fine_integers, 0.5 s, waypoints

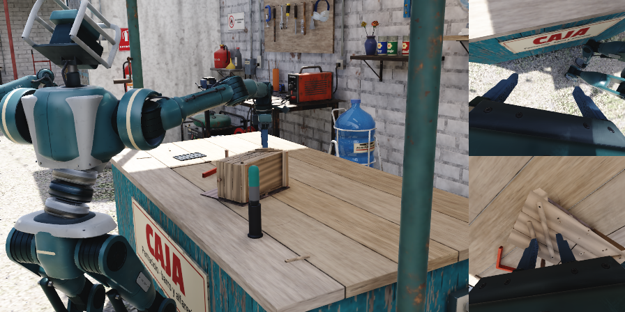R 601 -419 188, 0 0 -100, -93 -36 0, 36. L 392 323 273, 12 -33 -94, -94 -34 0, 109. Base. Camera -1184 -928 599, 91 33 -24, 33 -94 -3
60139,-41909,18763,-25915,17720,-30,3638,39163,32327,27306,23804,-16692,4249,10901,0,0,0

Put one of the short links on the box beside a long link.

60195,-41922,20938,-25916,17720,-30,4538,39159,32328,27297,23804,-16691,4248,10901,-14,-12,-5
